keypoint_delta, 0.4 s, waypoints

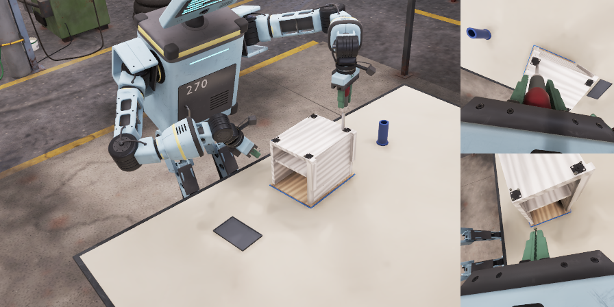R -14 1054 1492, 50 79 36, 57 2 -82, 2. L 307 950 1614, -1 100 1, -62 0 -78, 36. Base. Camera 1272, -6 57 82, 100 10 0

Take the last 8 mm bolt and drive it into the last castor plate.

R511478510509495499505494507 L500505500505500509493500494 B500500500
